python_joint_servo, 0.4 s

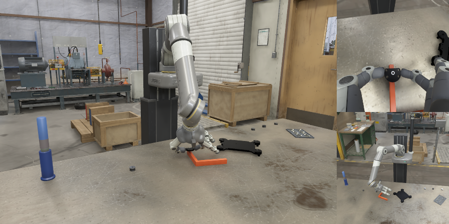R joints 29 67 6 78 -23 84 -117, 498 -168 24, -48 34 -81, 41 90 14, 37, tips 0 -31 158, 30 111 168, 0 29 160, -30 113 166. Torso joints 809. Base. Camera 1325 -763 426, -84 49 -22, 50 86 0
arm.servo_j([0.499, 1.177, 0.102, 1.360, -0.402, 1.460, -2.048])
arm.gripper.move(0.037)
arm.move_thumb(0.000, -0.031, 0.158)
arm.move_index(0.030, 0.111, 0.168)
arm.move_middle(0.000, 0.029, 0.160)
arm.move_ring(-0.030, 0.113, 0.166)
torso.move(0.809)
base.move(0.000, 0.000, 0.000)

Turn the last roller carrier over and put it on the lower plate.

arm.servo_j([0.487, 1.254, 0.091, 1.253, -0.453, 1.604, -2.096])
arm.gripper.move(0.021)
arm.move_thumb(0.000, -0.030, 0.157)
arm.move_index(0.030, 0.111, 0.167)
arm.move_middle(0.000, 0.027, 0.159)
arm.move_ring(-0.030, 0.114, 0.166)
